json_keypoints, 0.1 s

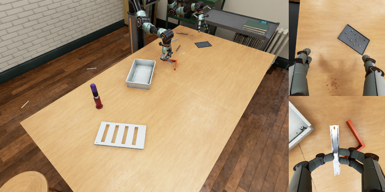R 594 -409 89, -7 20 -98, 11 98 19, 8, tips 0 -14 129, 12 11 131, -12 11 131. L 580 267 97, 48 -17 -86, -10 -99 14, 126, tips 0 75 145, 12 -74 147, -12 -74 147. Base. Camera 1229 -1422 877, -45 52 -72, 76 65 -1
{"right": {"points": [602.7, -433.2, 206.7, 592.5, -423.0, 86.8, 595.7, -395.8, 92.1], "thumb": [0.0, -14.1, 129.4], "index": [11.5, 10.9, 130.5], "middle": [-11.5, 10.9, 130.5]}, "left": {"points": [522.6, 287.7, 200.9, 572.7, 195.2, 107.7, 587.1, 339.2, 87.2], "thumb": [0.0, 75.1, 145.4], "index": [11.5, -74.1, 146.5], "middle": [-11.5, -74.1, 146.5]}, "base": [0.0, 0.0, 0.000]}

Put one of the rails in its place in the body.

{"right": {"points": [576.9, -478.4, 205.7, 568.3, -462.4, 86.6, 567.2, -442.9, 91.0], "thumb": [0.0, -9.9, 127.1], "index": [11.5, 7.6, 128.8], "middle": [-11.5, 7.7, 128.9]}, "left": {"points": [522.7, 287.7, 200.9, 572.7, 195.3, 107.7, 587.2, 339.2, 87.2]}, "base": [0.0, -0.2, 0.000]}
